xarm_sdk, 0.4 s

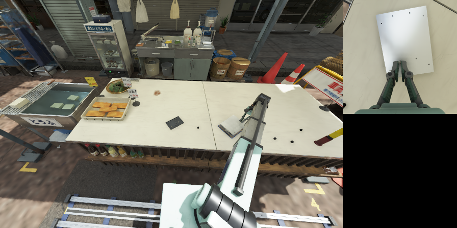R 686 -403 80, -18 31 -94, 87 50 0, 6. Base. Head 3 48. Camera 33 175 858, 67 4 -75, 6 -100 0
arm.set_servo_cartesian([686.0, -402.7, 79.7, -179.7, -20.7, 119.6])
arm.set_gripper_position(55)
base.move(0.0, 0.0, 0.0)
head.move(3.4, 48.2)

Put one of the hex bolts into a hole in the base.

arm.set_servo_cartesian([686.1, -403.7, 73.3, -179.7, -20.7, 119.6])
arm.set_gripper_position(53)
base.move(0.1, -0.3, 0.0)
